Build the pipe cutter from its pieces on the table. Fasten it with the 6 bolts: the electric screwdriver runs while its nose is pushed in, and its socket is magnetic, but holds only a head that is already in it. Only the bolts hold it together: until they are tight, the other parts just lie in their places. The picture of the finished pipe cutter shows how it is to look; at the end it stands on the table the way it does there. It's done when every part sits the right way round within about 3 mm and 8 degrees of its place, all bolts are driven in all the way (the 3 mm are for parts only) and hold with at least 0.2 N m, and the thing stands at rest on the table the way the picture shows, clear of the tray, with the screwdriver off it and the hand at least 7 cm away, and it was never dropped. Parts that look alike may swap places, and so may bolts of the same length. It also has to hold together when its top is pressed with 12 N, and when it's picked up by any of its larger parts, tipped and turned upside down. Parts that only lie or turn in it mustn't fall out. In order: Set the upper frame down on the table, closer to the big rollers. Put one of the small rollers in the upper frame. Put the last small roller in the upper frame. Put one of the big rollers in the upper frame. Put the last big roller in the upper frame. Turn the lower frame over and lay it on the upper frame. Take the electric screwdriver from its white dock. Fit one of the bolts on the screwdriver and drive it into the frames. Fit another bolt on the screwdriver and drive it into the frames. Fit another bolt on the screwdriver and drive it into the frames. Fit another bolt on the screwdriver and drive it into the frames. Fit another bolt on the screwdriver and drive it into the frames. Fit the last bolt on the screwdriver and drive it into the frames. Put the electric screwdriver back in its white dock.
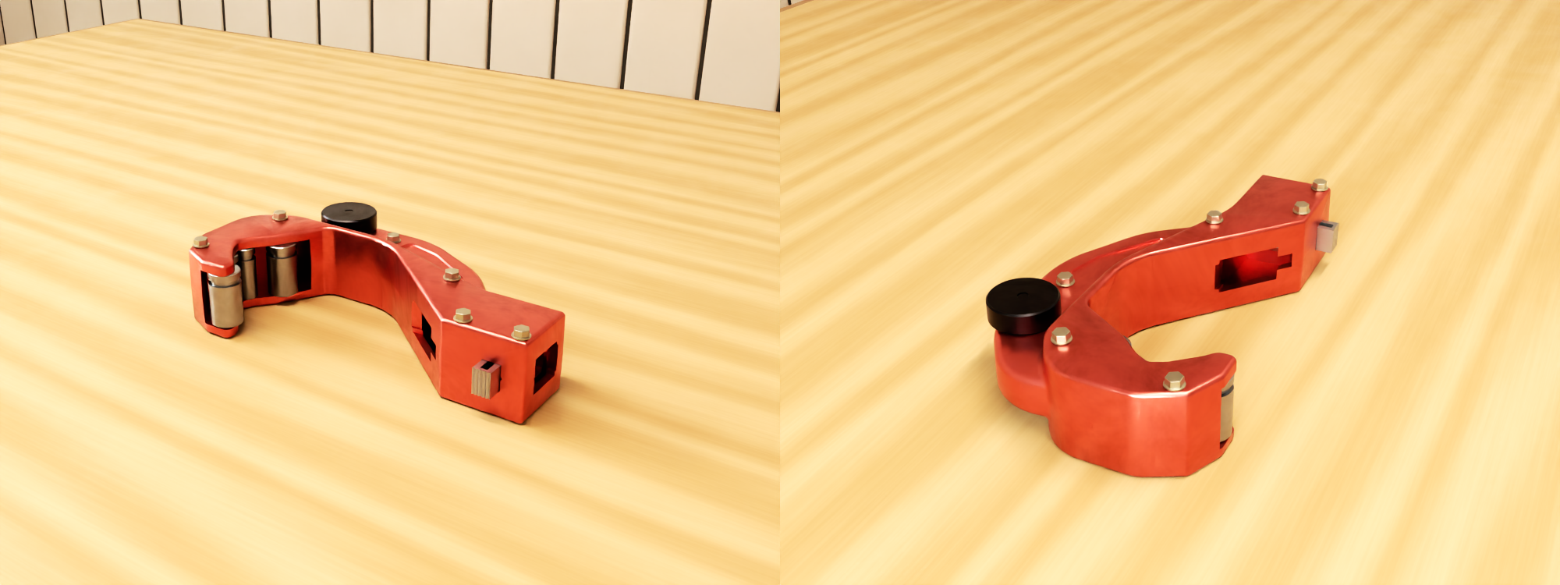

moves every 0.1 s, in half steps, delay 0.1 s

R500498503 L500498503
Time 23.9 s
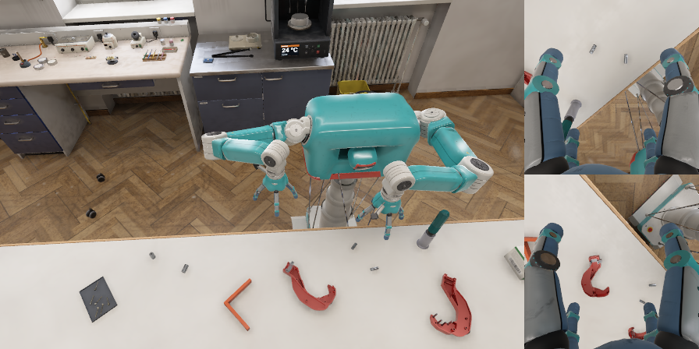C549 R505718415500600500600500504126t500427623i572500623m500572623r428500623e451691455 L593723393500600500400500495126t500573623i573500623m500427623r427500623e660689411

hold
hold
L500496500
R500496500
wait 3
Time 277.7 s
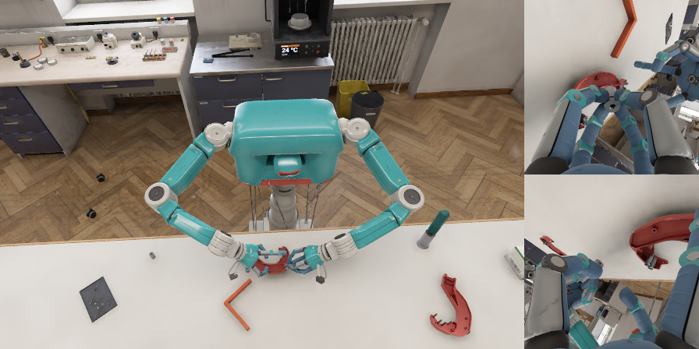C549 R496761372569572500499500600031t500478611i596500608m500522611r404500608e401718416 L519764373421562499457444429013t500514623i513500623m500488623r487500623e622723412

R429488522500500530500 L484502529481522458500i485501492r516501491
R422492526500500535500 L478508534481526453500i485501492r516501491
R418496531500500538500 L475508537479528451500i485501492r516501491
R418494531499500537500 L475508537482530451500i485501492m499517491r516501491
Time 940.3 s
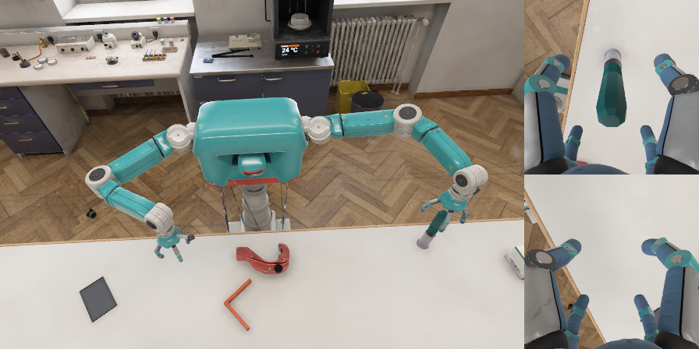C549 R410757387500600500417500445089t500448623i551500623m500551623r449500624e350706426 L658740407501600501592500461119t500567623i565500624m500434623r434500623e626681472

L500442503
L499446501
L499454501
L500466500
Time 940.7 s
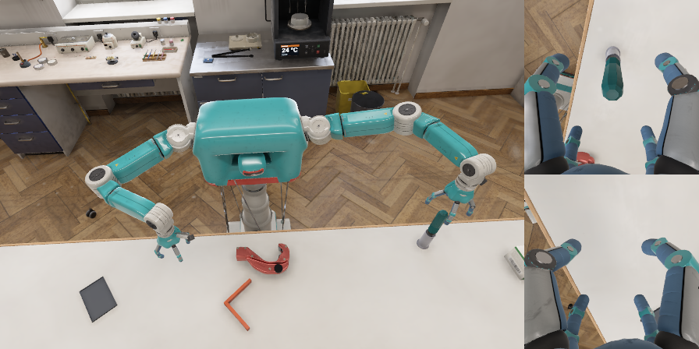C549 R410757387500600500417500445089t500448623i551500623m500551623r449500624e350706426 L658728407501600501592500461120t500567623i566500623m500434623r434500623e626678472

hold
hold
hold
hold
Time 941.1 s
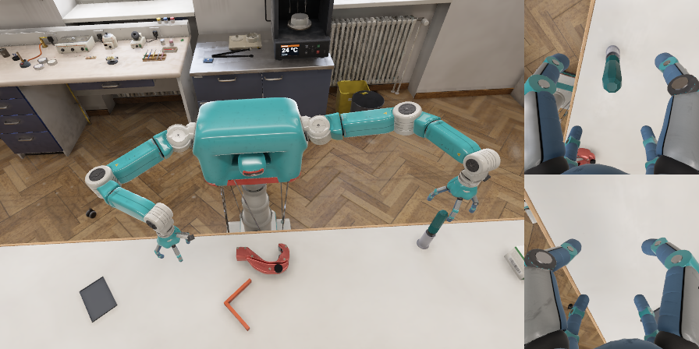C549 R410757386500600500417500445089t500448623i551500623m500551623r449500624e350706426 L658724407501600501592500460120t500567623i566500623m500434623r434500623e625678471

L499496501
hold
hold
hold
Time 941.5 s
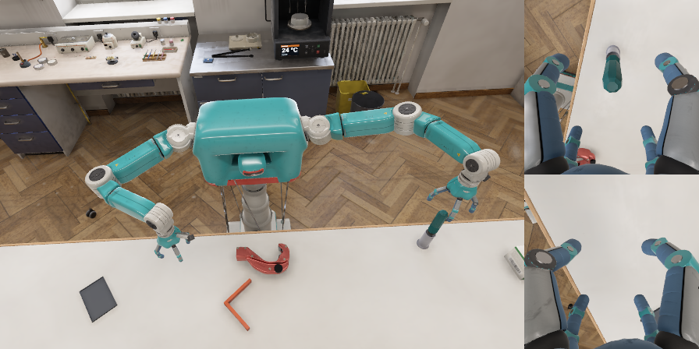C549 R410757387500600500417500445089t500448623i551500623m500551623r449500624e350706426 L658724407501600501592500461120t500567623i566500623m500434623r434500623e625678471

hold
hold
hold
hold
